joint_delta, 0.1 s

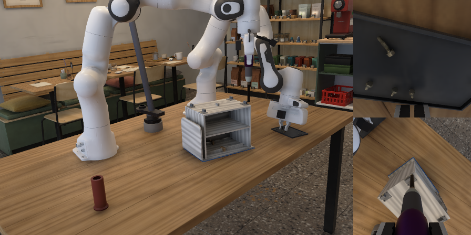R joints 49 17 -5 88 2 74 8, 530 96 1142, 1 1 -100, 58 -81 0, 36. L joints -8 28 8 133 27 24 -122, 558 345 789, -3 -25 -97, 99 -11 0, 5. Camera 1325 -1063 1343, -70 65 -30, 69 72 -6

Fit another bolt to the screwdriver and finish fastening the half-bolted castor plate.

R498500501478499523500490 L459518532488538509455503
